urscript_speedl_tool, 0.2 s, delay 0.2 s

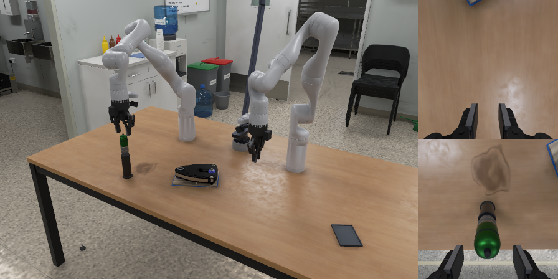R -383 604 1427, 0 100 0, 84 0 -54, 55. L 194 653 1277, 0 100 0, 54 0 84, 24. Camera 844, 0 42 91, 100 0 0

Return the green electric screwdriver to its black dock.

speedl(in_tool([-0.003, 0.000, -0.007, 0.00, 0.00, 0.00]), a=5) # right
rq_move(90) # right
speedl(in_tool([0.000, 0.000, 0.000, 0.00, 0.00, 0.00]), a=5) # left
rq_move(184) # left
